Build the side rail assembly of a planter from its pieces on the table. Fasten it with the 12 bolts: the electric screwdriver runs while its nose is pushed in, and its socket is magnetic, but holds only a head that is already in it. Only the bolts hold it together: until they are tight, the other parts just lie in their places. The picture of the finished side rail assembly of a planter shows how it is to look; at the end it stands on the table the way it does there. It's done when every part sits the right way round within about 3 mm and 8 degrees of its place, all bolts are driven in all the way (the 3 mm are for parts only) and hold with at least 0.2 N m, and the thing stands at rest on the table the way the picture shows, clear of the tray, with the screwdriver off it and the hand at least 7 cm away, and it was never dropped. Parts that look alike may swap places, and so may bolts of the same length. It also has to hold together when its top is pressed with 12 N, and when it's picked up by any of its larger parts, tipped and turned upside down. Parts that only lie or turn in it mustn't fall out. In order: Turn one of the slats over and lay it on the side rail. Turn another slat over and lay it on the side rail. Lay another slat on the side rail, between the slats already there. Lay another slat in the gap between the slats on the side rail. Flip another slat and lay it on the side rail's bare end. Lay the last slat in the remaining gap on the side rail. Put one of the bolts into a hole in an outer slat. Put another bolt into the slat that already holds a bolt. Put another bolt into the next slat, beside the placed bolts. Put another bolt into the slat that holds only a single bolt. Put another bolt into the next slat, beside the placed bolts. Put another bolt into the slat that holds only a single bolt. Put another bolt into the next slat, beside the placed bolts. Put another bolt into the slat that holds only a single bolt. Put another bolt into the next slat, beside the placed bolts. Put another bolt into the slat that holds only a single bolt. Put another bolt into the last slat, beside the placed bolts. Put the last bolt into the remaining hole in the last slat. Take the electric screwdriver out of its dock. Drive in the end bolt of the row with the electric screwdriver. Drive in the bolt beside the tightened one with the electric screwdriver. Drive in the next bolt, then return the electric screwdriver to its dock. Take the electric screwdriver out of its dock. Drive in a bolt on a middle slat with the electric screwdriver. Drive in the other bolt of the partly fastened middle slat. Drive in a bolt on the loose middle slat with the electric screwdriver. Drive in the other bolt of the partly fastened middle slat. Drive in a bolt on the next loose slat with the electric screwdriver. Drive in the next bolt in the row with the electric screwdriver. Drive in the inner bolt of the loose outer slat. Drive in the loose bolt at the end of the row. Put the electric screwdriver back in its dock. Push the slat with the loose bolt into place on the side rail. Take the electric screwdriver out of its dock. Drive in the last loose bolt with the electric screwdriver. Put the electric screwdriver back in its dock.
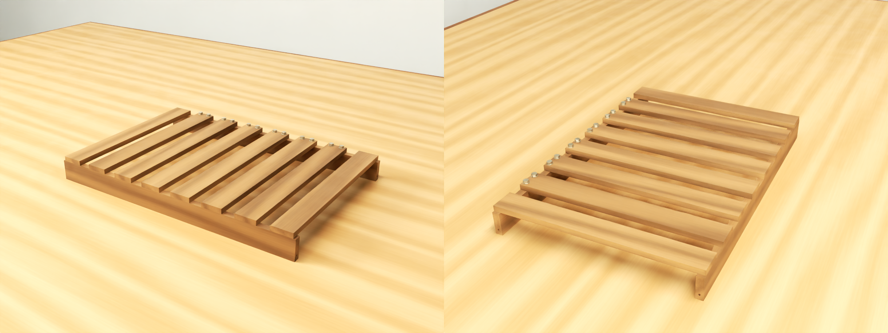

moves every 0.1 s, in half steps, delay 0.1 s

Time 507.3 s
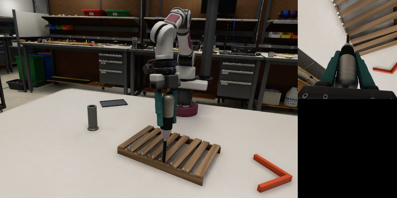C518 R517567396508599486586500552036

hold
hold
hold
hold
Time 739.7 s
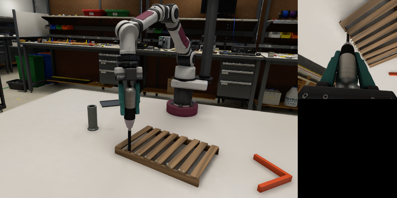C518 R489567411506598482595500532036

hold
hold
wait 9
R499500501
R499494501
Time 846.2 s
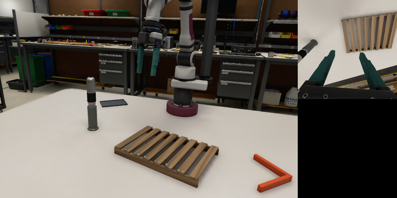C518 R495540450490599488569498428062

R404488533500514503500
R404490533499514504500
R404490533500514506500
R402498535501512504500
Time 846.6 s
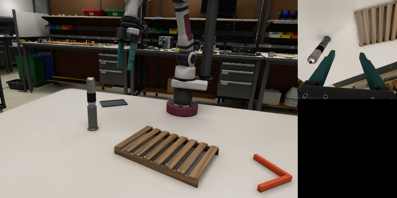C518 R474538457488599488562498421062

R399506536501512504500
R399512533500514506500
R403516528500514506500
R417530525499512504500
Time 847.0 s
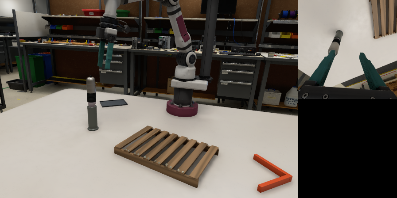C518 R451541464486598490553499415062

R437548522500508503500
R461568515501506504500
R483584506
R493586502
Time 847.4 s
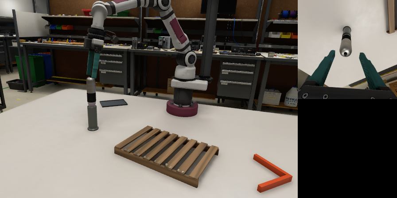C518 R444554467484598491550500413062

R496582499
R496568499
R497552500
R497536500
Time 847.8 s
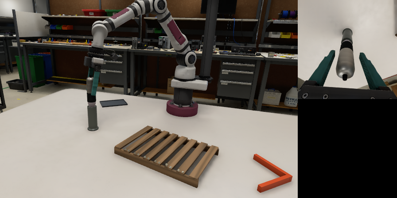C518 R443569467484598491550500413062

R499524501
R500512500
R500504500
hold
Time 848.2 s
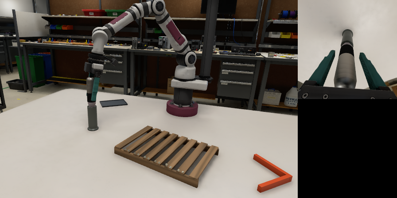C518 R443572467483598491550500413062

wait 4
R500500500500500500460
R500500503500500500460
R500502503500500500460
R500504503
R500502503500500500460
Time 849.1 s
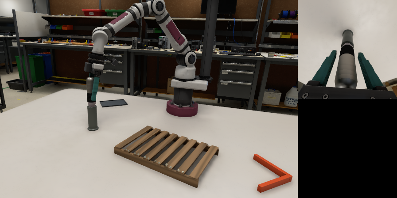C518 R443573467483598491550500413041

R500500500500500500464
hold
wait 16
R500494500
R500478500
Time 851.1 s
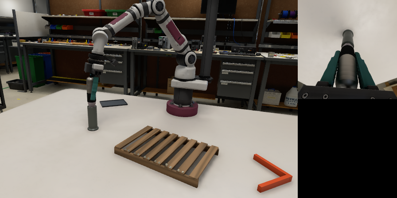C518 R443573467483598491550500413036

R500456500
R499430499
R497418497
R499418496
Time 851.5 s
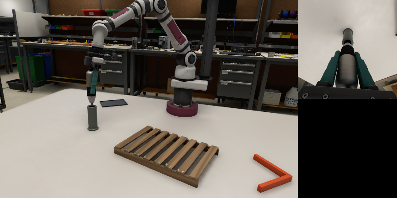C518 R443559467484598491550500413036

R500426497
R501438499500498500500
R510454490500494500500
R528472471500486500500
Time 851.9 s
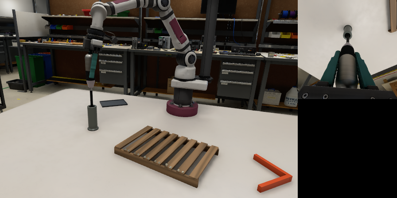C518 R444547466484598491551500414036

R546486453500476500500
R558494440500470500500
R567496434499466499500
R572502428500464497500
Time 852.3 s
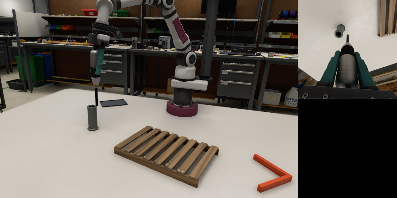C518 R456544453486598487569501428036

R574508427500464497500
R575514428499464499500
R575516428499462499500
R575512428499462499500
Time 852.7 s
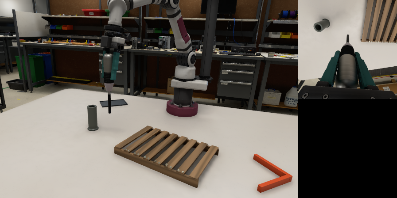C518 R471547439490598485584500446036

R575510428499464499500
R571510430499464499500
R570510431499464499500
R572510431499464499500
